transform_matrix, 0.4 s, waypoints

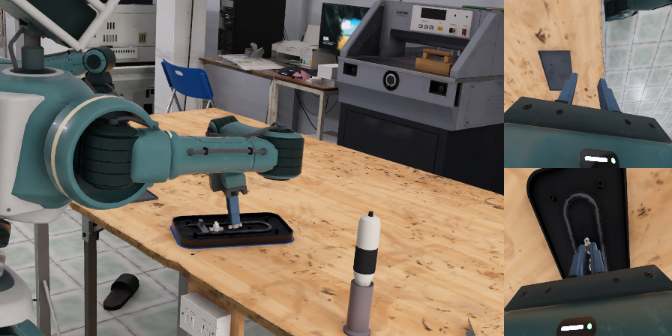R 489 -30 38, 15 -6 -99, -42 -91 -1, 9. L 330 303 152, 0 0 -100, -93 37 0, 38. Base. Camera -483 -1133 592, 65 71 -28, 75 -66 6
right matrix: 0.896 -0.417 0.150 0.489 -0.413 -0.909 -0.062 -0.030 0.162 -0.006 -0.987 0.038; gripper: 0.009
left matrix: -0.369 -0.929 -0.003 0.330 -0.929 0.369 0.003 0.303 -0.002 0.004 -1.000 0.152; gripper: 0.038
base: 0.000 0.000 0.000

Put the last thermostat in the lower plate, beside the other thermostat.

right matrix: 0.895 -0.419 0.150 0.492 -0.413 -0.908 -0.069 -0.029 0.165 0.000 -0.986 0.036; gripper: 0.000
left matrix: -0.370 -0.929 -0.002 0.330 -0.929 0.370 0.005 0.303 -0.004 0.004 -1.000 0.152
